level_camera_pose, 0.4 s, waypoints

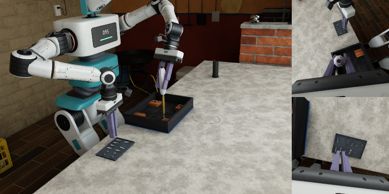R -169 591 1057, 0 100 0, -41 0 -91, 8. L 44 440 1208, -28 90 -33, -75 1 66, 28. Base. Camera 637, -2 38 93, 100 5 0
R458648514500600500459500409008 L511610552472590467425501566028 B500500500

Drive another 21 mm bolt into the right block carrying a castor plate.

R458648514500600500459500409009 L511610552472590467425501566000
